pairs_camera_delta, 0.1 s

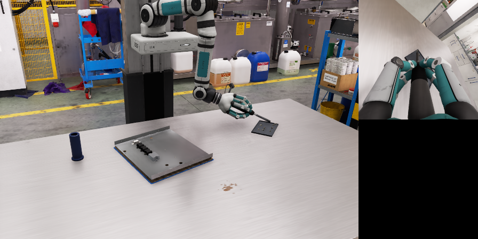R 337 -41 1544, 92 39 0, -22 51 -83, 22, tips 0 -20 146, 19 -8 146, 13 14 145, -8 16 145, -18 -3 145. Base. Camera 650, 0 -91 -40

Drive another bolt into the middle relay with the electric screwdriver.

position x=+1 y=+0 z=+0 rotation rx=+1.3 ry=+0.5 rz=+0.1 grip=+2 thumb thumb_x=-1 thumb_y=+32 thumb_z=-23 index index_x=-41 index_y=+16 index_z=-38 middle middle_x=-27 middle_y=-33 middle_z=-37 ring ring_x=+21 ring_y=-35 ring_z=-36 little little_x=+42 little_y=+7 little_z=-37 | base forward=+0 left=+0 turn_left=+0.0
